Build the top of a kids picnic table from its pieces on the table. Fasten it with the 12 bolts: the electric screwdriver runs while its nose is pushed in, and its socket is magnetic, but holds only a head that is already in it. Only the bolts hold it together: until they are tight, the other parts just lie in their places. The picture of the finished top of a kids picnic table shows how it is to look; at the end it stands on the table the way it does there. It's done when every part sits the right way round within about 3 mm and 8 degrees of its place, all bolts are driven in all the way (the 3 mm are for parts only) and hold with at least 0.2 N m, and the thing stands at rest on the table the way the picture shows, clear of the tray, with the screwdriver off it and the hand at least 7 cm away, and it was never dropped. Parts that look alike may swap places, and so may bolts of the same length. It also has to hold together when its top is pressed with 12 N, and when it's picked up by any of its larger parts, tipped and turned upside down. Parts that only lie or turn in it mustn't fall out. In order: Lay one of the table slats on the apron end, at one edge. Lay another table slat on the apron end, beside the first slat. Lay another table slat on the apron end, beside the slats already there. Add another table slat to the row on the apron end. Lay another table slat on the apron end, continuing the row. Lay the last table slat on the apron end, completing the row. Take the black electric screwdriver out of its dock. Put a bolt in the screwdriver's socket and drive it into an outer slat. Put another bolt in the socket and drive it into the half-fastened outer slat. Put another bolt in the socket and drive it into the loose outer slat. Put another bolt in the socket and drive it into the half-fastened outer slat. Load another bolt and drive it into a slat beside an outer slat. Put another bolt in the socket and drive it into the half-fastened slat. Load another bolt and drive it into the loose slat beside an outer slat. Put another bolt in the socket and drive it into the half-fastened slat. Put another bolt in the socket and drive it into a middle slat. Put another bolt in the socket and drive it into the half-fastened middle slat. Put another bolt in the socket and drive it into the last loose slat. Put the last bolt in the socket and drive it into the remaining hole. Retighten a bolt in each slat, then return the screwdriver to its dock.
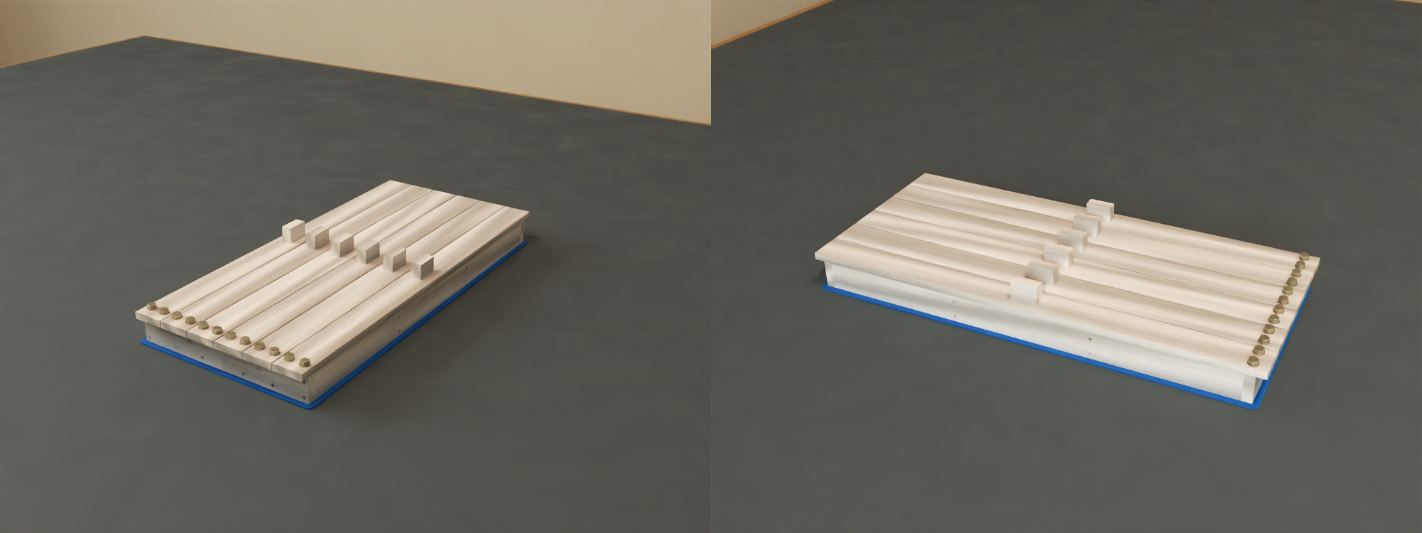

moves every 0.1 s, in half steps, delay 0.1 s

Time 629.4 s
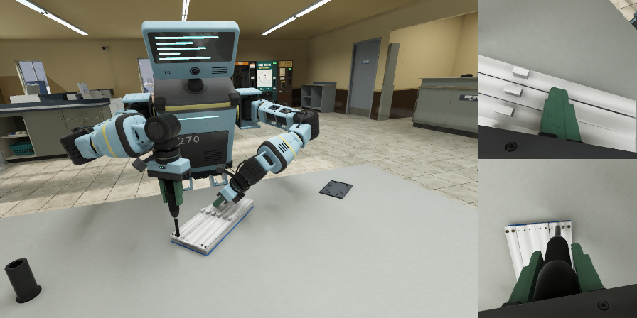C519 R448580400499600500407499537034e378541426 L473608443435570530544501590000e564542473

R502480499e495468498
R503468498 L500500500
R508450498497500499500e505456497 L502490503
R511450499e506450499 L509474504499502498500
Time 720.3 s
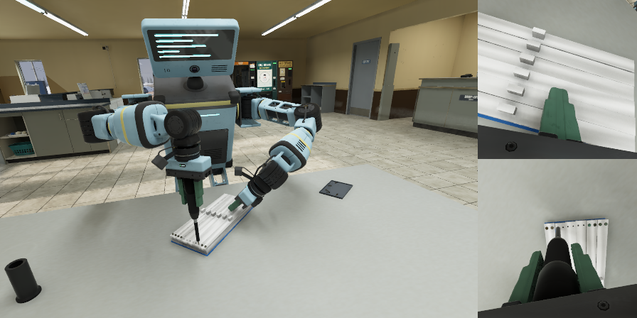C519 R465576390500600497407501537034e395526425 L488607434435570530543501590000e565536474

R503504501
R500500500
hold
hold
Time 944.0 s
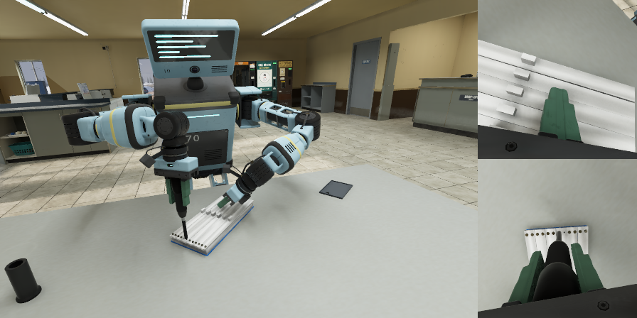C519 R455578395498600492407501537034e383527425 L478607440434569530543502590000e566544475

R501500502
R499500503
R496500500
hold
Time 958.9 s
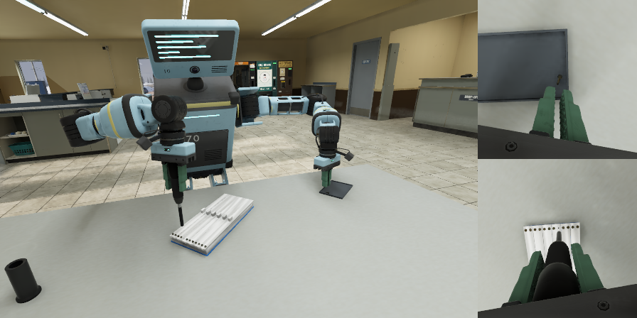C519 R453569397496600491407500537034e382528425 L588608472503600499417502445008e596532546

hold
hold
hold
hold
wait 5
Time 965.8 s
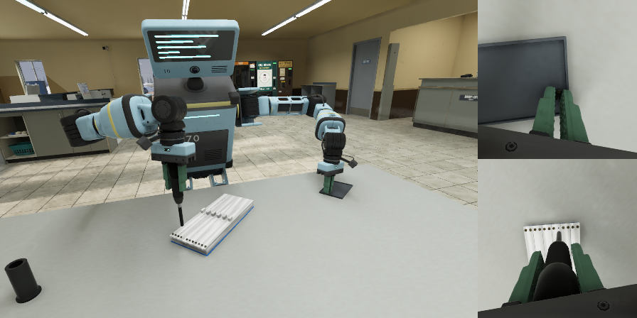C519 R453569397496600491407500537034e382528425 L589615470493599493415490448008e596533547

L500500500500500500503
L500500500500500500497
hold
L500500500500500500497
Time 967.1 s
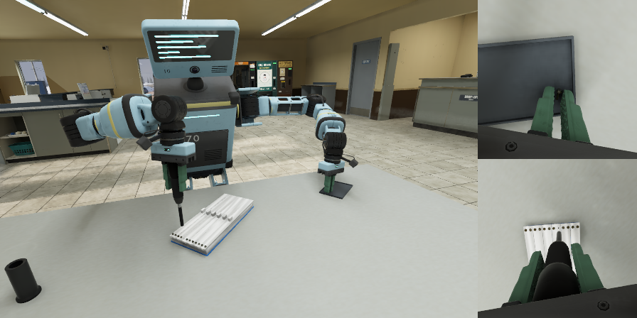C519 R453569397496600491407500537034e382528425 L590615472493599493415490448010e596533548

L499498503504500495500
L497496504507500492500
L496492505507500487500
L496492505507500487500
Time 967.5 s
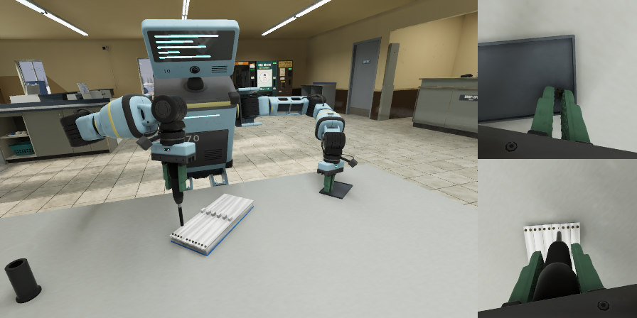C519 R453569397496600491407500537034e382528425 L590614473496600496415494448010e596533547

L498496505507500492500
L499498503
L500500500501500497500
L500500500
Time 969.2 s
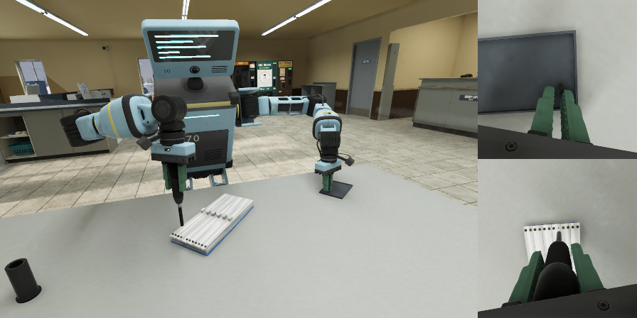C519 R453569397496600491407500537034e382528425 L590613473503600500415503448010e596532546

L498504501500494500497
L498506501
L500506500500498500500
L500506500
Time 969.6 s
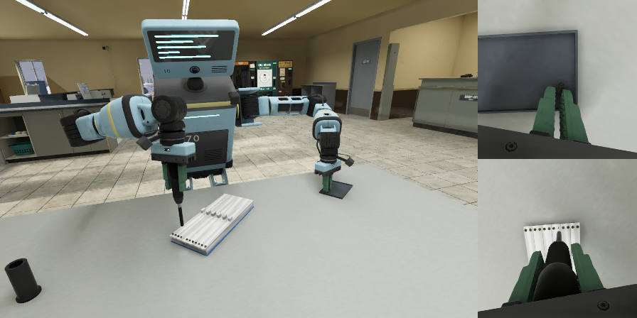C519 R453569397496600491407500537034e382528425 L589614473503600500416503446008e596532546

L500506500
L500506500
L500504500
hold
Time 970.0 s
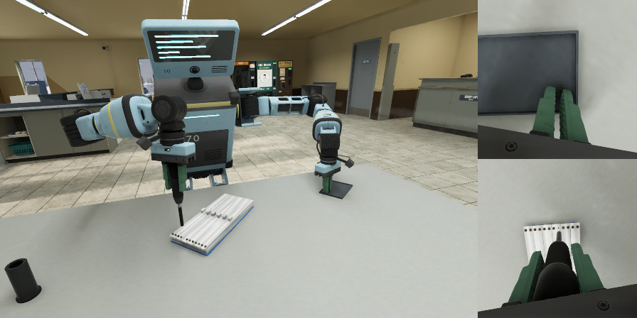C519 R453569397496600491407500537034e382528425 L590615473503600500417503445008e596532545

L500502500500500500492
hold
L501502502
hold
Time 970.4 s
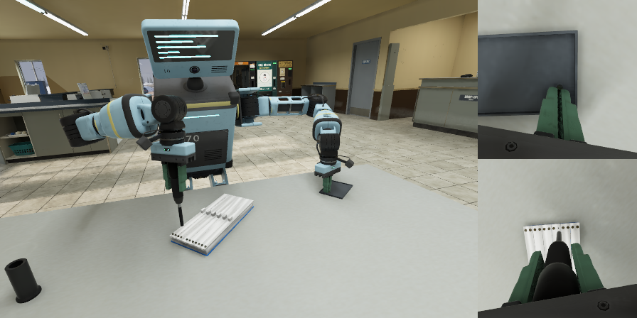C519 R453569397496600491407500537034e382528425 L589615473503600500417503445002e596532545

hold
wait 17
L501498502
L499486503
L495468498497504499500
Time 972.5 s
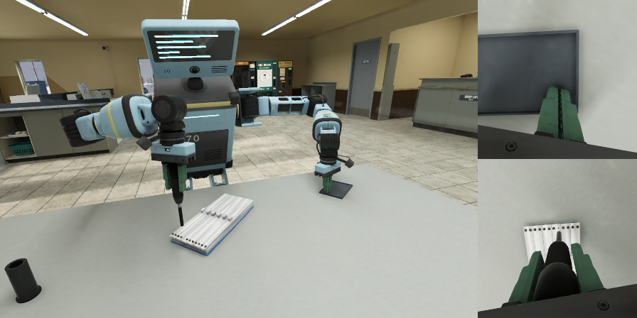C519 R453569397496600491407500537034e382528425 L589615474503600500417503445002e596533545

L486450492494512497500
L477446483491520496500
L468464476487526493500
L461484471484530493500
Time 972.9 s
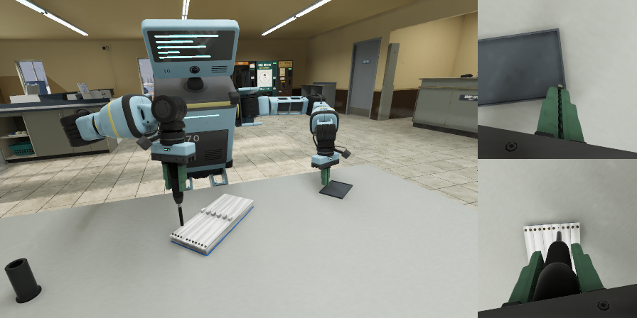C519 R453569397496600491407500537034e382528425 L586605471506600494411502454002e596532548

L458492471483532494500
L457494472482532496500
L457496472482532496500
L456496470482534496500
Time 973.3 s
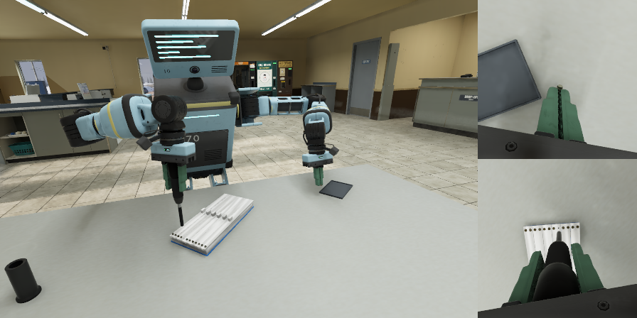C519 R453569397496600491407500537034e382528425 L577603465507598479403502476002e596532548

L457496472481534499500
L455496473481532499500
L455496473481532499500
L454496471480534502500
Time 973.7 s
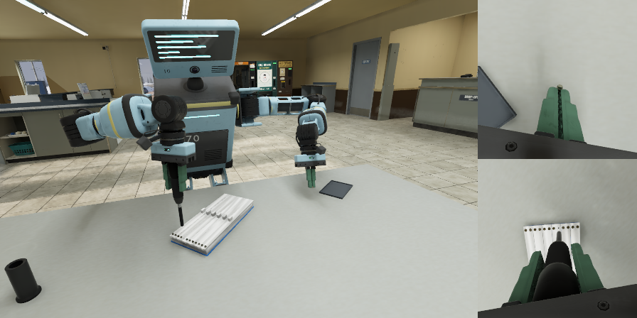C519 R453569397496600491407500537034e382528425 L567603459502594465400502501002e596532547

L455496473481532504500
L453496474481532504500
L453496474482532505500
L450494473481534506500
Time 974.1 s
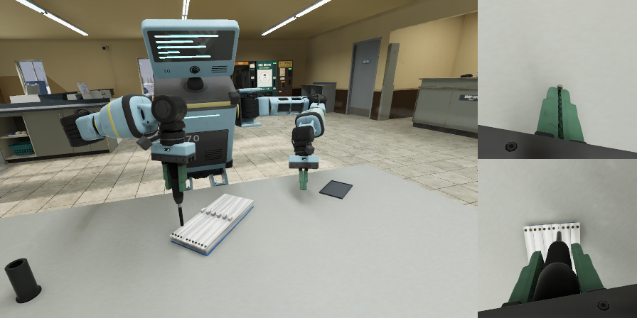C519 R453569397496600491407500537034e382528425 L557602452490588453403502525002e596532545

L451494475482534508500e502494483
L451496475484532509500
L451496475484532509500
L451496477485532511500
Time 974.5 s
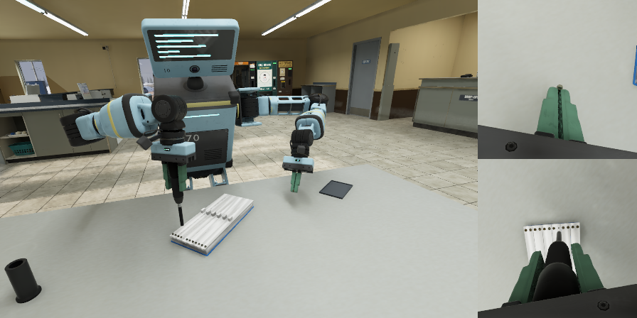C519 R453569397496600491407500537034e382528425 L546601447473580447412502548002e596532541

L452492476484532512500
L452492476484532512500
L451494477486532512500
L452494479487534514500
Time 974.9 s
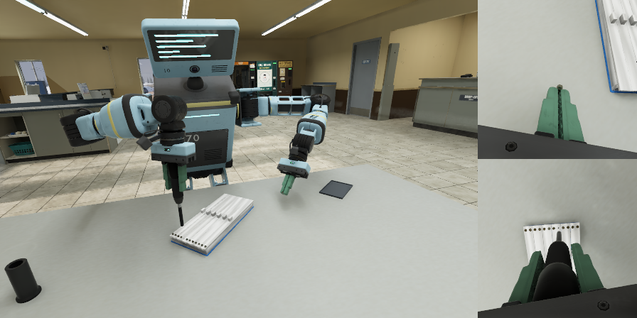C519 R453569397496600491407500537034e382528425 L536599441453571447426502567002e596532534

L452496481487534514500
L452494481488532516500
L451494482490534515500
L451494482491534517500
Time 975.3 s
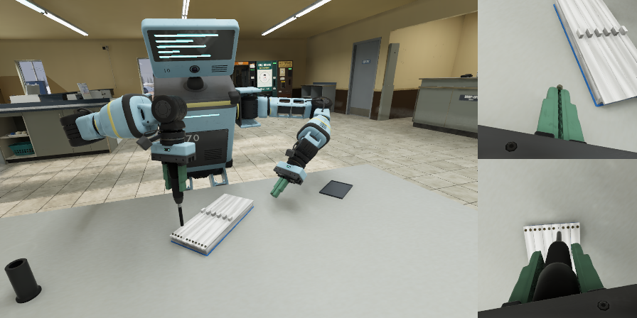C519 R453569397496600491407500537034e382528425 L525598437434561456445501583002e595535526

L449492483492534518500e487530452
L449492483492532518500
L451492482492532518500
L453492483494532517500
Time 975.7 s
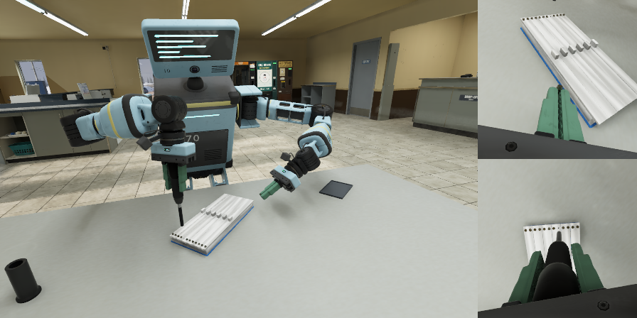C519 R453569397496600491407500537034e382528425 L514597433418549471467501594002e592542515

L453492483496534518500
R502498503 L454494484496532518500
R508494509 L454494484497532520500
R516486521e509482500 L455494486499532519500
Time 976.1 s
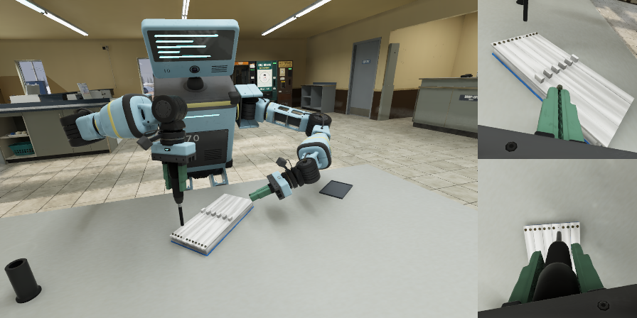C519 R453568398496600491407500537034e382528425 L504595429407536491491501600002e586550503

R530478536e516470500 L455492486501532518500e447522431
R541472553 L455494486503532517500
R550466564e536458503 L457492485503532517500
R553466569 L455498489505532518500
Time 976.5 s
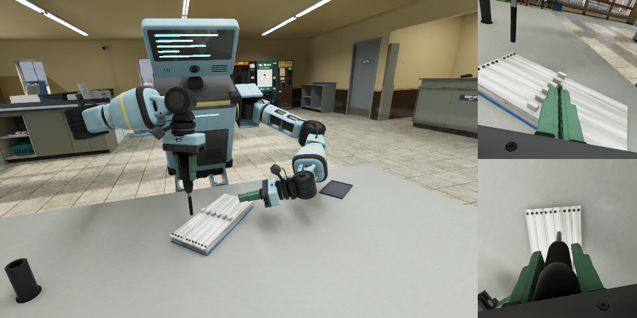C519 R460564407496600491407500537034e386523425 L495593426404523515516501599002e574556488

R555460573e547460506 L448494490505532518500
R553464569 L442494496504530516500
R548470560e544454512 L438498508504522511500
R537480550 L442502515503514505500
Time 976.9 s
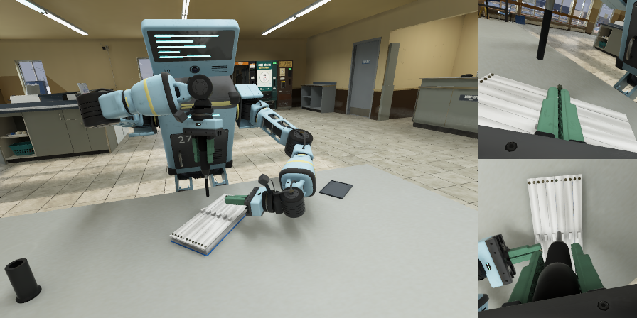C519 R472556422496600491407500537034e396515426 L483593424408510538538501593002e557561475

R522496531 L458502515501506502500
R511512515 L472504511
L489500504
L498500501500500500500
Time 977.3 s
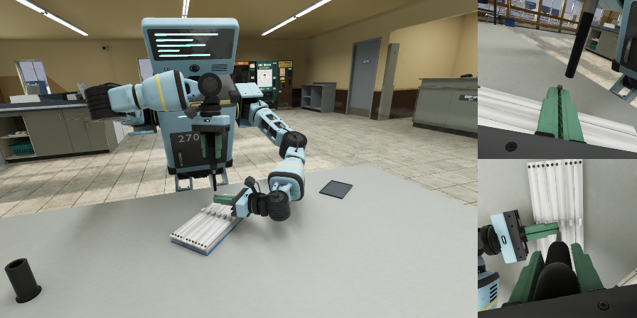C519 R476556428496600491407500537034e402511427 L475593427409508542542500591002e551563472

hold
L500500500
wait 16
R499500498
R498504497
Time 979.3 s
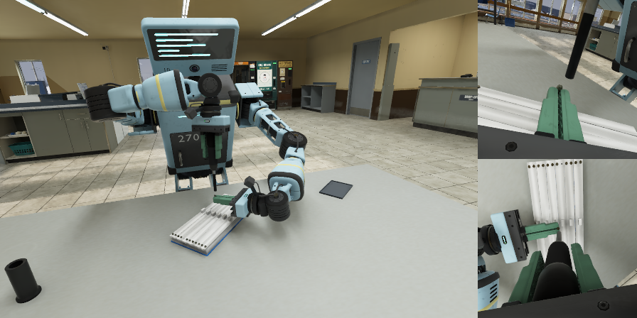C519 R476556427496600491407500537034e402511427 L475593427409508542542500591002e551563472

R496508493
R496510493
R497508495
R498504497
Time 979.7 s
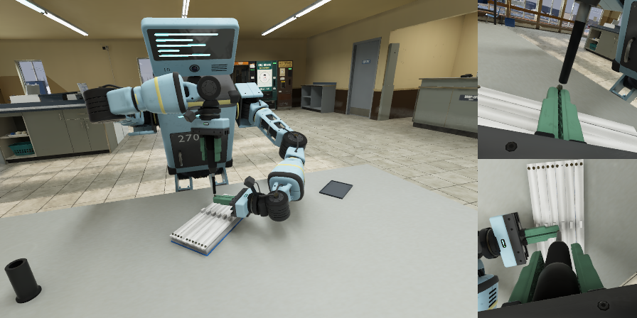C519 R475558426496600491407500537034e401512427 L475593427409508542542500591002e551563472

R499502498
R500502500
R500502500
R502502499
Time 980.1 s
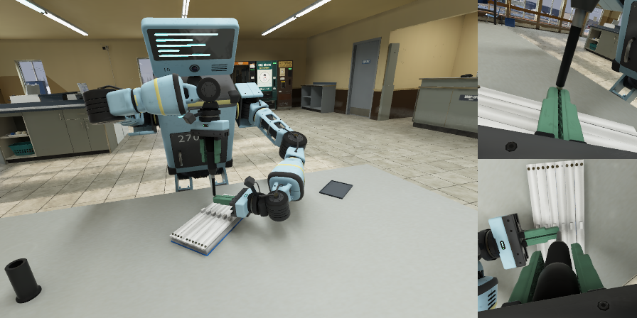C519 R475559426496600491407500537034e401513427 L475593427409508542542500591002e551563472

R502502499
hold
R502502499
L500498500501500502500
R500504500
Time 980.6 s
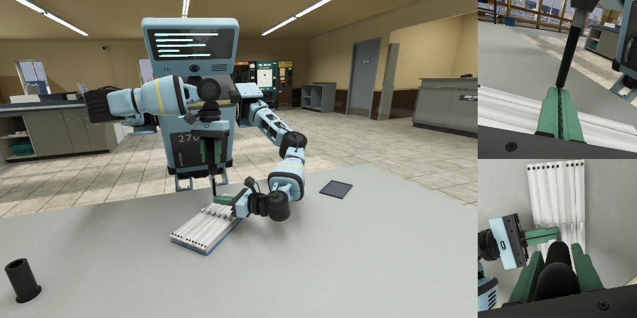C519 R475560426496600491407500537034e401513427 L475593427409508542542500591002e551563472

R500504500
R500504500 L498498501
R500506500
R498508501
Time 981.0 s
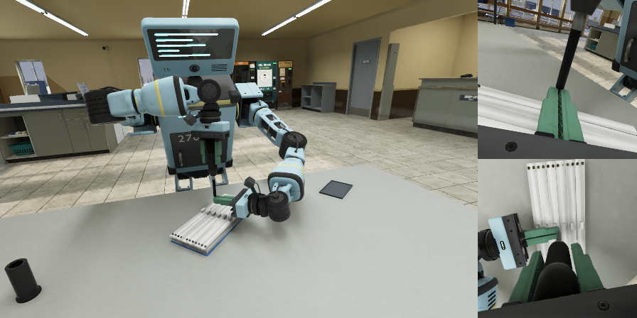C519 R475560426496600492407499537034e401514427 L475593427409508542542500591002e551563472

hold
R500506500
R500506500
hold
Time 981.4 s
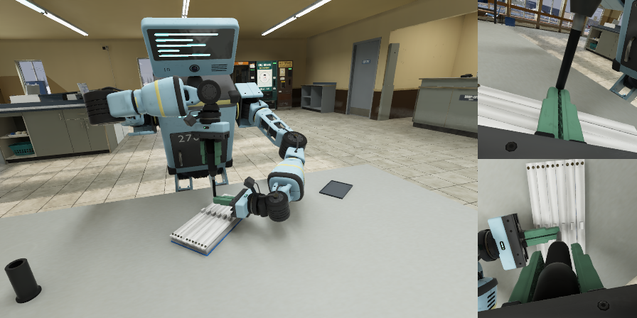C519 R475561426496600491407500537034e401514427 L475594427409508542542500591002e551563472

hold
hold
hold
hold
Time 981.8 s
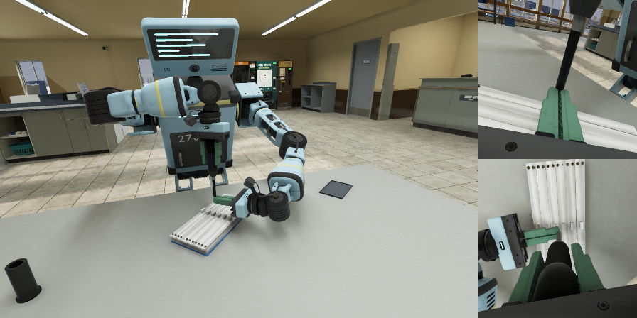C519 R475561426496600491407500537034e401514427 L475593427409508542542500591002e551563472

hold
hold
hold
hold
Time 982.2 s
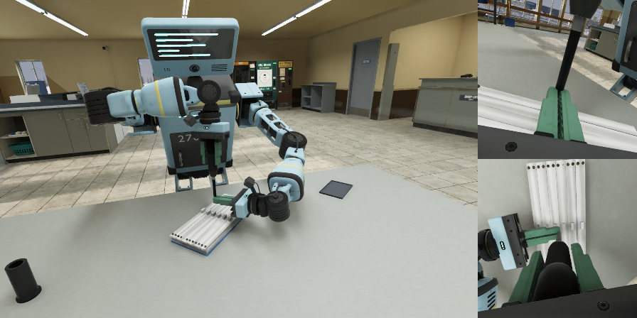C519 R475561426496600491407500537034e401514427 L475593427409508542542500591003e551563472

hold
hold
hold
hold
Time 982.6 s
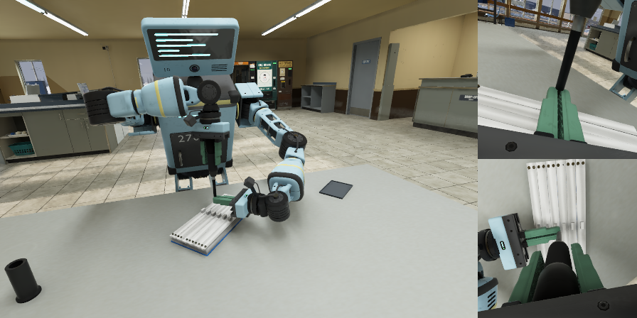C519 R475561426497600491407500537034e401514427 L475593427409508542542500591003e551563472

hold
hold
hold
hold
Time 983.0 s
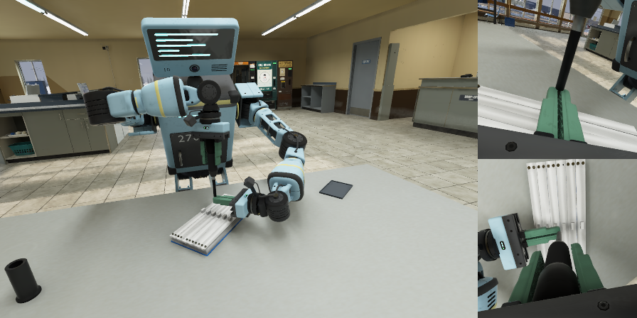C519 R475561426497600491407500537034e401514427 L475593427409508542542500591003e551563472

hold
hold
hold
hold
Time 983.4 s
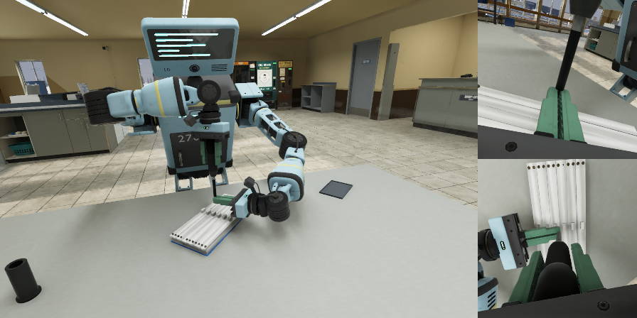C519 R475561426497600491407500537034e401514427 L475593427409508542542500591003e551563472

L500498500500500500514
L500498500500500500509
hold
hold
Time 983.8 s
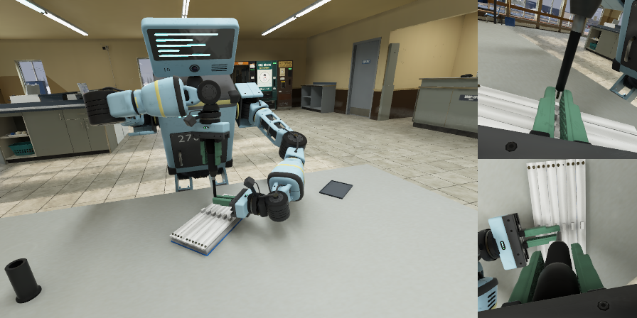C519 R475561426496600491407500537034e401514427 L475593427409508542542500591012e551563472

R497496499 L504504500
R493490492 L514508497498500497500
R483490478 L520512498495500491500
R466500455 L518518508491500480503
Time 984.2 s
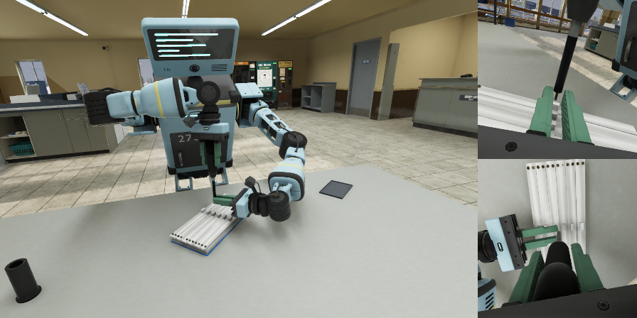C519 R475561425497600492407500537034e400514426 L476593427409509542542501591012e551563472

R450512439 L511520519486500471497
R442522429 L505520525483500466500
R440528426 L499518526483500466497
R443532427501500502500 L497518527483500466500
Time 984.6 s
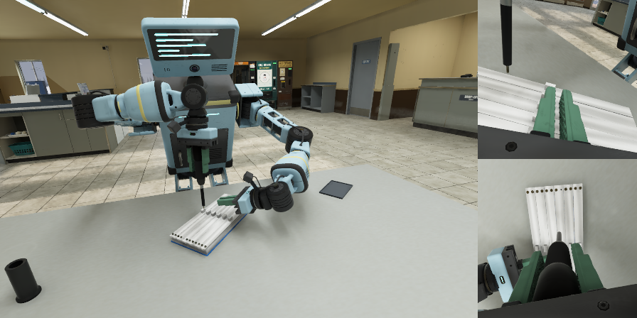C519 R465564413496600491407500537034e391517426 L479597430413529540542501591007e558557474

R451532438 L496518530483500466495
R465530458 L498516529483500466500
R479528475498500501500 L500516528484500468500e515450498
R490524487 L499522523487500473500
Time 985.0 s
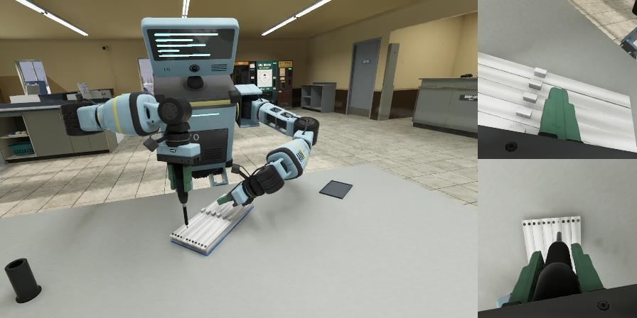C519 R455571400496600492407499537034e383521425 L478601436424555534542502591000e565548476

R495518496 L498524517491500480500
R497510499 L499524510494500490500
L500516504497500495500
hold
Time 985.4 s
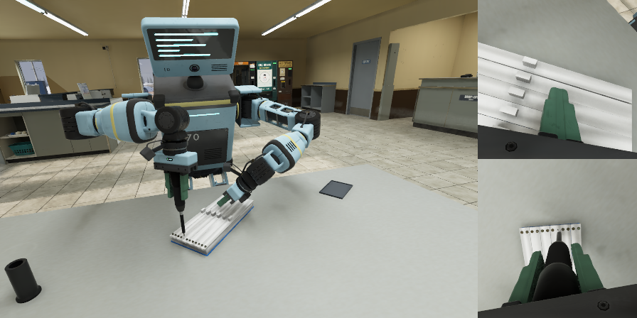C519 R453575398495600491407499537034e382523425 L477606440433569529542502591000e566543475

L500502500
hold
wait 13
R501500497
R499500494
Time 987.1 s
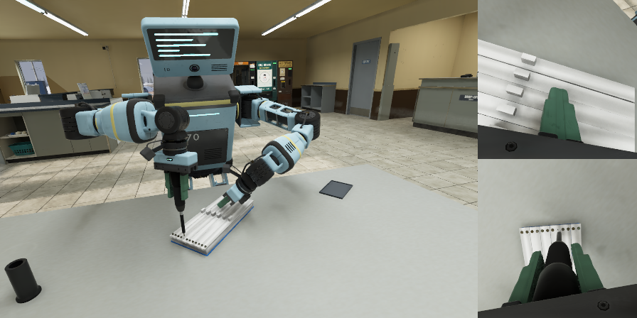C519 R453575398495600491407499537034e382523425 L478607440434569529542502591000e565543475

R499502494
R497502495
R498502497
R499502498
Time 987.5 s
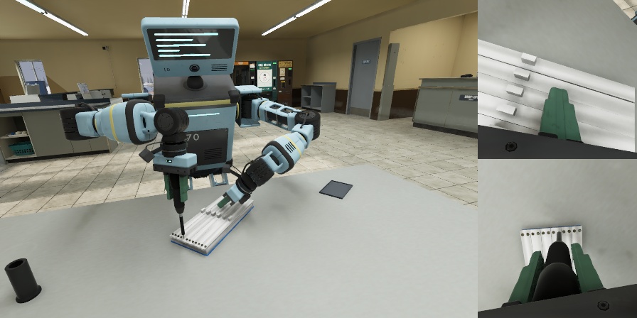C519 R453576397495600491407499537034e382524425 L478607440434569529542502591000e565543475

hold
R501500502
R500502500
R500502500
R500498500
hold
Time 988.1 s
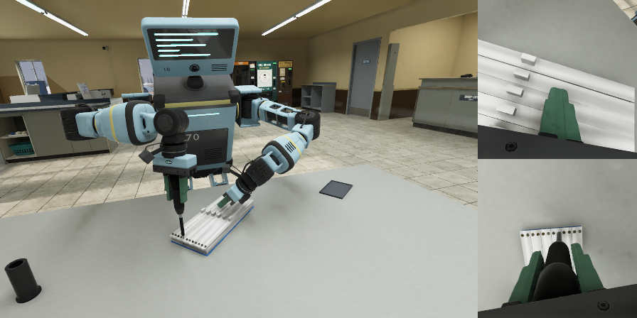C519 R453577396495600491407499537034e382524425 L478607440434569529542502591000e565543475

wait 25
R500496500
hold
R501498502
R501500502
R500502500
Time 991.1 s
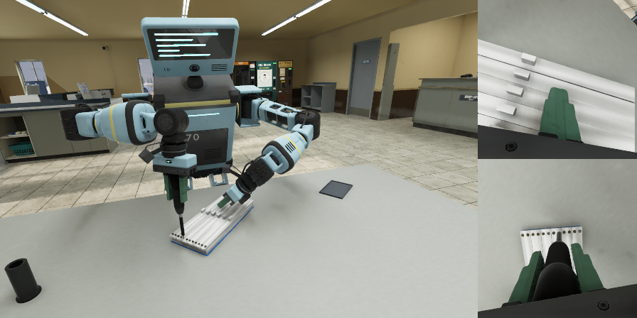C519 R453576397495600491407499537034e382524425 L478607440434569529542502591000e565543475

R500502500
hold
R500502500
R500504500
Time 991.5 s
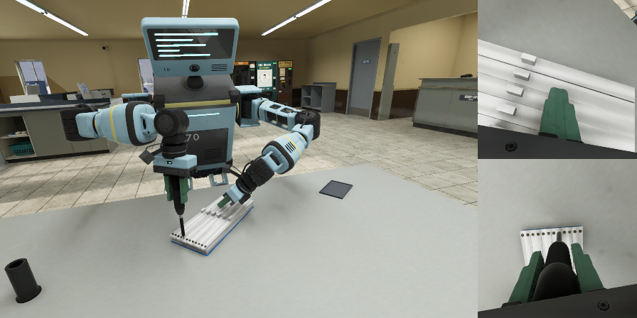C519 R453577396496600491407499537034e382524425 L478607440434569529542502591000e565543475

R500504500
R500502500
R500502500
R500502500
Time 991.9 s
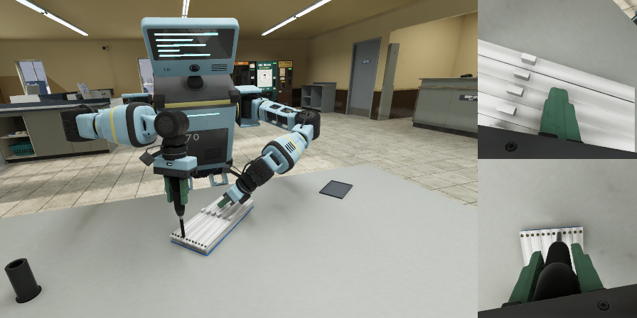C519 R453578396496600491407499537034e382525425 L478607440434569529542502591000e565543475

R498504501
R498504501
R500498500
hold
